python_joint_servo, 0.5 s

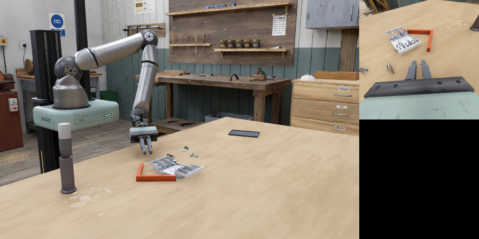R joints -66 65 -24 134 -109 43 26, 430 77 36, 72 -51 -47, -57 -82 0, 13. Torso joints 553. Base. Camera 1291 -777 430, -62 76 -22, 78 63 0
arm.servo_j([-1.154, 1.143, -0.421, 2.335, -1.894, 0.749, 0.445])
arm.gripper.move(0.013)
torso.move(0.553)
base.move(0.000, 0.000, 0.000)

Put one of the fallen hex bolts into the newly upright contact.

arm.servo_j([-1.135, 1.174, -0.420, 2.286, -1.888, 0.742, 0.427])
